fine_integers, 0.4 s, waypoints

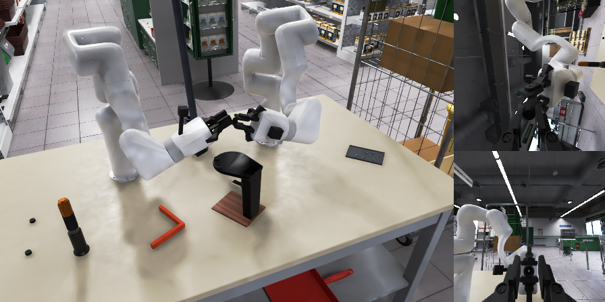R 444 -34 374, 0 92 39, 100 0 0, 27. L 444 30 356, 0 -93 37, 0 -37 -93, 18. Camera 1282 -328 856, -78 29 -55, 36 93 -3
44430,-3353,37424,-9084,-9117,-13738,2676,44405,2995,35579,-60,-17572,26010,1763

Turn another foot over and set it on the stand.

44366,-1917,36742,-9094,-9152,-13690,2677,44406,2976,35586,-58,-17568,26011,1274
